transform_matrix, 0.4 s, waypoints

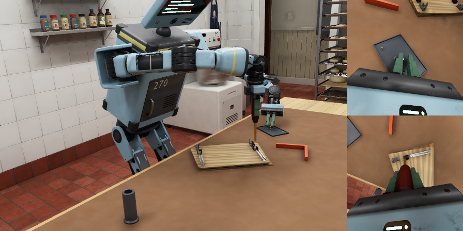R 542 64 948, 0 1 -100, 69 -72 -1, 30. L 468 367 789, 24 -75 -61, -95 -30 0, 12. Base. Camera 1174 -1157 1352, -64 71 -29, 75 65 -6
right matrix: 0.719 0.695 0.004 0.542 0.694 -0.719 0.013 0.064 0.012 -0.006 -1.000 0.948; gripper: 0.030
left matrix: 0.183 -0.953 0.241 0.468 -0.582 -0.303 -0.754 0.367 0.792 -0.003 -0.610 0.789; gripper: 0.012
base: 0.000 0.000 0.000

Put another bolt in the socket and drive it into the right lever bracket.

right matrix: 0.720 0.694 0.000 0.541 0.694 -0.720 0.012 0.064 0.009 -0.009 -1.000 0.950; gripper: 0.000
left matrix: 0.256 -0.953 0.161 0.467 -0.803 -0.303 -0.514 0.368 0.539 0.002 -0.843 0.797; gripper: 0.010
